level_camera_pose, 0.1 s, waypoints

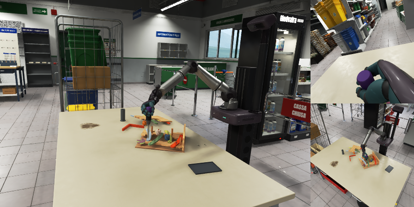R -19 359 1297, 32 49 -81, -92 -3 -38, 2, tips 16 40 123, 23 57 124, 7 56 124, -10 43 56, -22 41 51. Base. Camera 573, 1 22 98, 100 -3 0
R495590574532549419408497462002t500500500i500500500m500500500r500500500l500500500 B500500500

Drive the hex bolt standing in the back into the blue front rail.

R495590574532549418407497462000t501508498i499495499m500498499l501499500
